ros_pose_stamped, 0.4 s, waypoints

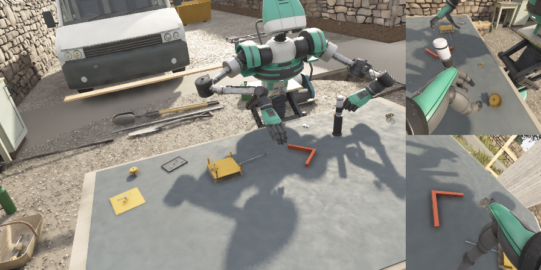R 512 -268 858, 0 0 -100, 100 0 0, 96, tips 15 -36 106, 21 130 107, 4 130 108, -13 131 104, -30 124 85. L 426 185 865, -57 2 -82, -8 99 8, 26, tips 15 -18 124, 15 -75 125, 6 -43 74, -10 -41 66, -21 -39 60. Base. Camera 1608 -823 1563, -86 17 -47, 26 96 -14
right_pose: {position: {x: 0.5117, y: -0.2682, z: 0.8579}, orientation: {x: 0.708, y: 0.706, z: 0.001, w: 0.001}}
right_gripper: {position: 0.0960}
right_thumb: {thumb_x: 0.0152, thumb_y: -0.0362, thumb_z: 0.1063}
right_index: {index_x: 0.0211, index_y: 0.1299, index_z: 0.1069}
right_middle: {middle_x: 0.0040, middle_y: 0.1305, middle_z: 0.1082}
right_ring: {ring_x: -0.0125, ring_y: 0.1307, ring_z: 0.1045}
right_little: {little_x: -0.0302, little_y: 0.1236, little_z: 0.0852}
left_pose: {position: {x: 0.4263, y: 0.1846, z: 0.8651}, orientation: {x: 0.051, y: -0.952, z: -0.029, w: 0.300}}
left_gripper: {position: 0.0264}
left_thumb: {thumb_x: 0.0150, thumb_y: -0.0180, thumb_z: 0.1241}
left_index: {index_x: 0.0149, index_y: -0.0755, index_z: 0.1254}
left_middle: {middle_x: 0.0062, middle_y: -0.0433, middle_z: 0.0744}
left_ring: {ring_x: -0.0097, ring_y: -0.0405, ring_z: 0.0662}
left_little: {little_x: -0.0215, little_y: -0.0392, little_z: 0.0598}
base: {forward: 0.0000, left: 0.0000, turn_left: 0.000}

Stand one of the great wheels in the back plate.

right_pose: {position: {x: 0.5116, y: -0.2682, z: 0.8573}, orientation: {x: 0.708, y: 0.706, z: 0.001, w: 0.001}}
right_thumb: {thumb_x: 0.0149, thumb_y: -0.0366, thumb_z: 0.1065}
right_index: {index_x: 0.0211, index_y: 0.1296, index_z: 0.1072}
right_middle: {middle_x: 0.0041, middle_y: 0.1301, middle_z: 0.1086}
right_ring: {ring_x: -0.0124, ring_y: 0.1307, ring_z: 0.1044}
right_little: {little_x: -0.0305, little_y: 0.1253, little_z: 0.0839}
left_pose: {position: {x: 0.3667, y: 0.1933, z: 0.7998}, orientation: {x: -0.118, y: -0.932, z: -0.033, w: 0.341}}
left_gripper: {position: 0.0262}
left_thumb: {thumb_x: 0.0148, thumb_y: -0.0179, thumb_z: 0.1242}
left_index: {index_x: 0.0147, index_y: -0.0755, index_z: 0.1251}
left_middle: {middle_x: 0.0062, middle_y: -0.0433, middle_z: 0.0747}
left_ring: {ring_x: -0.0097, ring_y: -0.0406, ring_z: 0.0663}
left_little: {little_x: -0.0212, little_y: -0.0392, little_z: 0.0600}
